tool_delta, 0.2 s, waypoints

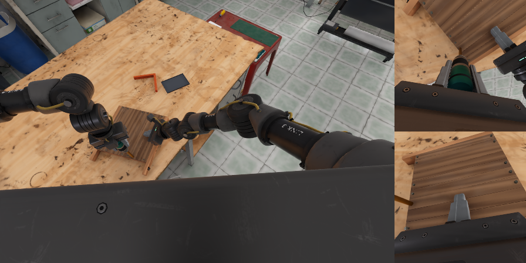R -246 746 350, -75 63 20, 26 0 97, 0. L -298 617 240, 0 100 -1, 91 0 40, 35. Base. Camera 793, 0 90 44, 100 0 0

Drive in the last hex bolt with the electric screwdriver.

R493501504500498500500 L468535470500501501485 B500500500
